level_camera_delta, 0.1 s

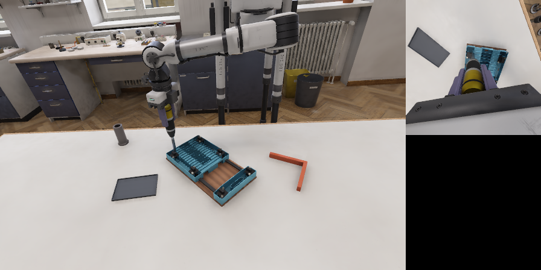R -153 389 646, 0 100 0, 47 0 88, 34. Base. Camera 573, -5 58 81, 100 8 0

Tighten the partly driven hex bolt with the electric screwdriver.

R500506500500500500490 B500500500
